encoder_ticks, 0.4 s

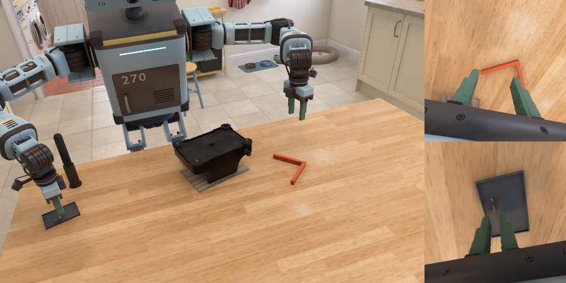R joints 96 64 -102 100 79 -66 112, 448 -388 804, 0 1 -100, -96 -28 0, 15. L joints 95 82 -78 103 -93 87 -59, 418 500 952, 0 1 -100, 98 18 0, 51. Torso joints 453. Base. Camera 1402 -84 1550, -82 21 -53, 29 95 -7
3145,2781,882,3183,2945,1298,3323,15,3133,2981,1162,3218,991,3040,1374,51,453,0,0,2048

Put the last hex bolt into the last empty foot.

3115,2765,880,3152,2935,1328,3328,15,3132,2984,1162,3221,990,3035,1375,51,453,0,0,2048
